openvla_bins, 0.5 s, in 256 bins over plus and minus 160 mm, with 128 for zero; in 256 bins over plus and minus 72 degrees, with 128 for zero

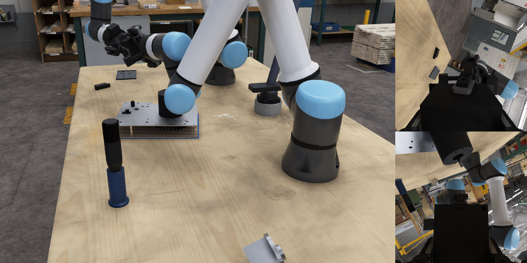R -213 -285 1233, 63 37 -68, 72 -60 35, 54. L -198 -277 1215, -53 -18 83, -44 -78 -45, 74. Camera 510, 0 -91 -41

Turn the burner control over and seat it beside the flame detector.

128 128 128 128 128 128 202 128 128 128 128 128 128 190
